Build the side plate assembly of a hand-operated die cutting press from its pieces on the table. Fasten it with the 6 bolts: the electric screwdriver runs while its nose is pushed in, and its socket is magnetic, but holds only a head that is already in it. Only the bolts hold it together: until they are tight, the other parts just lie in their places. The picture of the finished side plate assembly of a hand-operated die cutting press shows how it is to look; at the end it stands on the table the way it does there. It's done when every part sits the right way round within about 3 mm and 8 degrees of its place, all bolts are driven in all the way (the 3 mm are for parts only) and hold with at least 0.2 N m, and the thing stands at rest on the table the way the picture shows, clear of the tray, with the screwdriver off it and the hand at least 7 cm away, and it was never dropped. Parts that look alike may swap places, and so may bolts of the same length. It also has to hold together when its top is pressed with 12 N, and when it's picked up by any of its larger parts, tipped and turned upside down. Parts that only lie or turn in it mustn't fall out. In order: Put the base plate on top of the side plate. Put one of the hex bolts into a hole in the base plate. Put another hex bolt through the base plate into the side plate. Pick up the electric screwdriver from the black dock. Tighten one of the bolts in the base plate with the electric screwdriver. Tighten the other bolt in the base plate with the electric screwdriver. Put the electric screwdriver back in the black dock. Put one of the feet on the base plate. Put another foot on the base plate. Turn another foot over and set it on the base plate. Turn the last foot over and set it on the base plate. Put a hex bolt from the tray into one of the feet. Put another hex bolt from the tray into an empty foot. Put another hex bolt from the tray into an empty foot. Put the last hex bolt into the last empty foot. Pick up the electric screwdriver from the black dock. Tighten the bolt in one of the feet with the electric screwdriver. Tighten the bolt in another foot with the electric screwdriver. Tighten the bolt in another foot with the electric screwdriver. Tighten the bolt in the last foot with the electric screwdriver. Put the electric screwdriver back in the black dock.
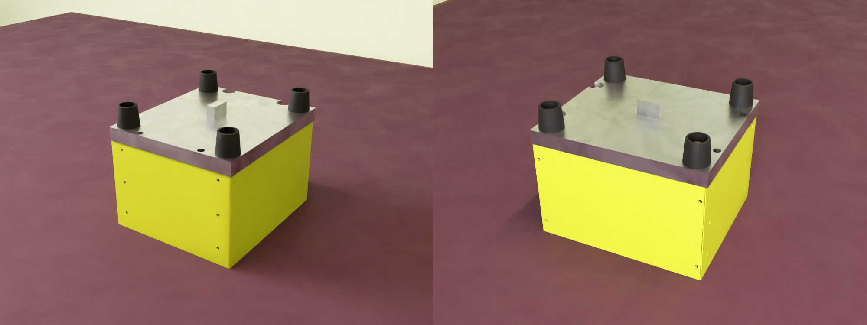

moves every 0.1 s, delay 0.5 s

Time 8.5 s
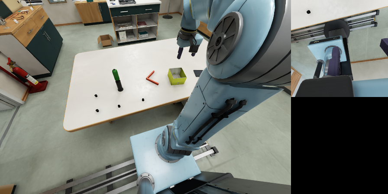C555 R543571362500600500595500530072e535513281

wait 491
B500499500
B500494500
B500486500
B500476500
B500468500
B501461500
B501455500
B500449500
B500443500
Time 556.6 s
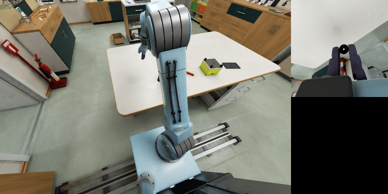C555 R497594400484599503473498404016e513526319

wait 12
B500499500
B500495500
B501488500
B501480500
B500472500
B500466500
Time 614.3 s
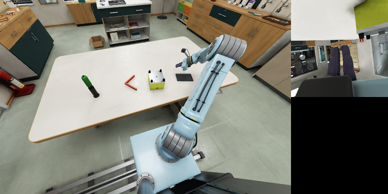C555 R563626421428561532463505407006e576550341

R468495496506497517500
R471503496504497513500
R476511496503498508500
R485514498502499505500
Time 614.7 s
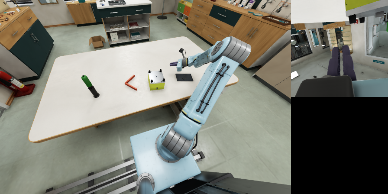C555 R548621419413536533467506406006e581552340

R495512499
R499508500
R500503500
hold
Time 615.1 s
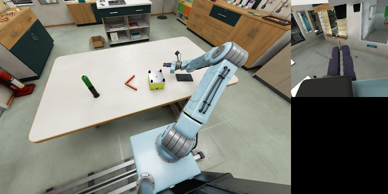C555 R535621418406514530470506405006e585558342

hold
hold
hold
hold
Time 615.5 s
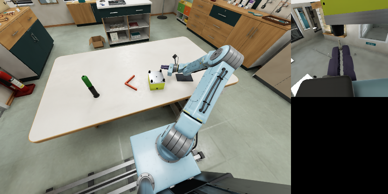C555 R532626417405511530470507405006e587563345

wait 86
R499502500
R498505499
R498507499
R500507499
R501506500
hold
R500501500
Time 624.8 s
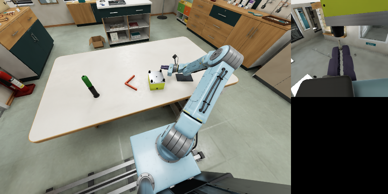C555 R532626417405511530470507405006e586563345

hold
hold
hold
hold
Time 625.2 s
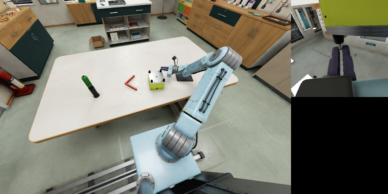C555 R532629417405511530470507405006e587564346

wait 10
R500502500
R501503500
hold
R500501500
R500501500
R500501500
R500501500
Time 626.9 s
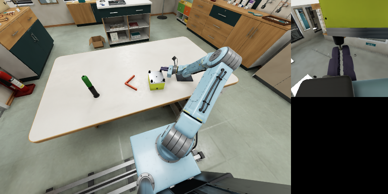C555 R532630417405511530470507405006e587565346

hold
R500501500
hold
hold
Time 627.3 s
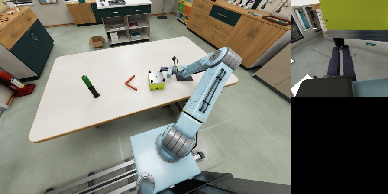C555 R532630417405511530470507405006e587565346

hold
hold
hold
hold
hold
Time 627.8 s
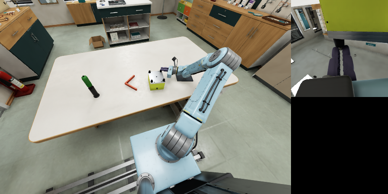C555 R532631417405511530470507405006e587566346

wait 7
R500500500500500500514
R500500500500500500506
hold
hold
hold
hold
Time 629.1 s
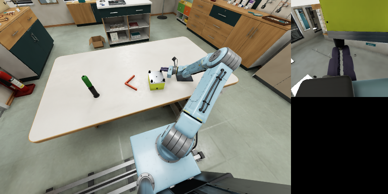C555 R532631417405511530470507405006e587566346

hold
hold
hold
hold
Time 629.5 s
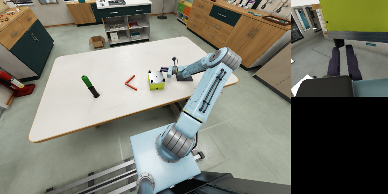C555 R532631417405511530470507405012e587566346

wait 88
R500495501
R502488502500500499500
R510485502499502496500
R520486501497504492503
R525491501495506488500
R524498501494507486500
R523503501493508486500
R524505502493508485500
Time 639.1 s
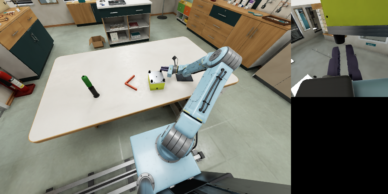C555 R533628417405511530470507405012e587564346

R524506501493507485500
R524506501492507485500
R524507501492508486500
R524507501491508486500
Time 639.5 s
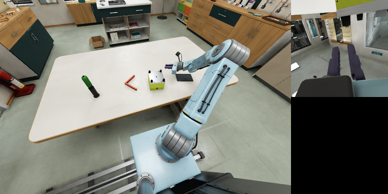C555 R542624418411528536464506407015e583554340

R525508501491507486500
R523508501491507486500
R522510501490508486500
R520509501490507487500
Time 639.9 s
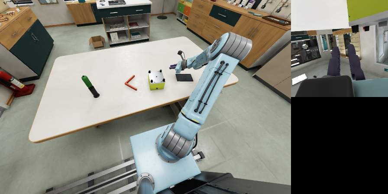C555 R553627418425552541455505411015e576547338

R521510501490507487500
R521512501489507487500
R521513501489507487500
R520515501489507488500
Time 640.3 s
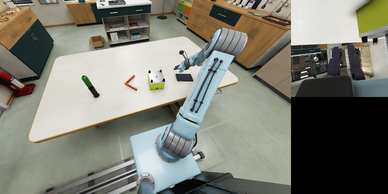C555 R564630419442571540446504416015e569544338

R520516501488507488500
R518516501488507488500
R516518500488507489500
R514521500488507489500
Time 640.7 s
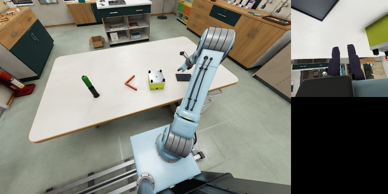C555 R573635419462586533437502422015e562544343

R511523501489506490500
R508525501491505492500
R506524500494503495500e497519513
R503519499497502498500
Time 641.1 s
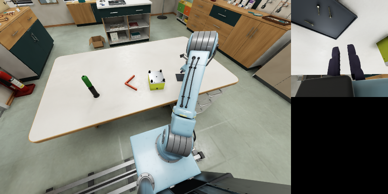C555 R582641419481596520430501429015e555550350

R501511499
hold
R500500500
hold
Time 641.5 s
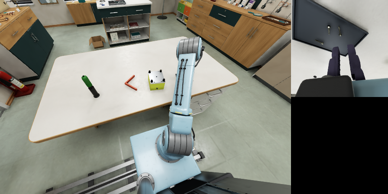C555 R587651420497600505423500436015e549560359

hold
hold
hold
hold
